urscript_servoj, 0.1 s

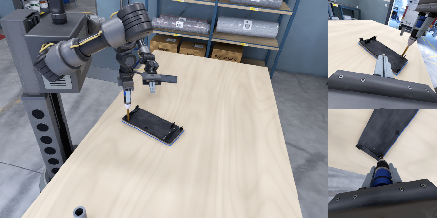R joints 123 14 -120 140 -53 6 20, 346 -136 923, 0 0 -100, 17 -99 0, 35. L joints 79 37 -121 103 14 21 -114, 480 24 863, 0 -97 -22, -100 0 1, 2. Torso joints 668. Base. Camera 402 -1124 1575, 11 80 -59, 99 -9 6
servoj([2.1464, 0.2425, -2.0866, 2.4497, -0.9250, 0.1013, 0.3548]) # right
rq_move(173) # right
servoj([1.3749, 0.6485, -2.1188, 1.7994, 0.2489, 0.3660, -1.9826]) # left
rq_move(251) # left
set_torso([0.668])
set_base([0.000, 0.000, 0.0000])

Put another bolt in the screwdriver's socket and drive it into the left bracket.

servoj([2.1373, 0.2400, -2.0919, 2.4487, -0.9257, 0.0903, 0.3537]) # right
rq_move(196) # right
servoj([1.3769, 0.6152, -2.1367, 1.7876, 0.2777, 0.3519, -1.9732]) # left
rq_move(255) # left
set_torso([0.669])
set_base([0.000, 0.000, -0.0001])
